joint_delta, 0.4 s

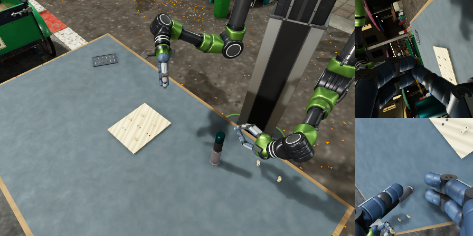R joints 53 -1 121 72 -94 118, 448 -406 288, 47 26 -84, -71 -46 -54, 26, tips 0 -22 146, 12 21 147, -12 21 147. L joints -11 13 80 43 -89 -119, 468 -61 194, -46 -87 -20, 43 -1 -90, 0, tips 0 6 145, 12 -7 147, -12 -6 147. Torso joints 699. Base. Camera 1097 -28 992, -56 -28 -78, -44 90 0

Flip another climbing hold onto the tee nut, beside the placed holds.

R349556469539449621501t500500500i500499500m500499500 L557503453638473597501t500492497i500506497m500507497 B500500500
